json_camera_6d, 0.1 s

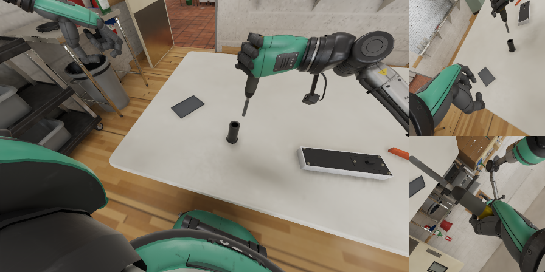R 91 -210 346, -50 -65 57, -85 48 -20, 0, tips 35 64 103, 20 36 71, 5 35 70, -9 31 65, -22 30 63. L -262 -203 368, 6 57 82, -86 45 -25, 15, tips 18 -26 107, 18 -68 108, 6 -44 74, -9 -41 66, -21 -39 59. Base. Head 20 46. Camera 487, -6 -57 -82
{"right": {"position": [0.091, -0.210, 0.346], "rotation": [0.145, 0.585, 0.798, -0.854, 0.482, -0.198], "gripper": 0.000, "thumb": [0.035, 0.064, 0.103], "index": [0.020, 0.036, 0.071], "middle": [0.005, 0.035, 0.070], "ring": [-0.009, 0.031, 0.065], "little": [-0.022, 0.030, 0.063]}, "left": {"position": [-0.262, -0.203, 0.368], "rotation": [0.506, 0.688, -0.519, -0.860, 0.445, -0.248], "gripper": 0.015, "thumb": [0.018, -0.026, 0.107], "index": [0.018, -0.068, 0.108], "middle": [0.006, -0.044, 0.074], "ring": [-0.009, -0.041, 0.066], "little": [-0.021, -0.039, 0.059]}, "base": [0.000, 0.000, 0.000], "head": [0.348, 0.804]}

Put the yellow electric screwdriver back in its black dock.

{"right": {"position": [0.092, -0.210, 0.345], "rotation": [0.147, 0.589, 0.795, -0.854, 0.481, -0.199], "gripper": 0.000, "thumb": [0.034, 0.066, 0.102], "index": [0.021, 0.044, 0.055], "middle": [0.005, 0.045, 0.055], "ring": [-0.011, 0.043, 0.053], "little": [-0.022, 0.039, 0.048]}, "left": {"position": [-0.261, -0.203, 0.367], "rotation": [0.506, 0.689, -0.519, -0.860, 0.445, -0.249], "gripper": 0.015, "thumb": [0.018, -0.026, 0.106], "index": [0.018, -0.068, 0.108], "middle": [0.006, -0.044, 0.074], "ring": [-0.009, -0.041, 0.066], "little": [-0.021, -0.039, 0.059]}, "base": [0.000, -0.001, 0.049], "head": [0.348, 0.805]}
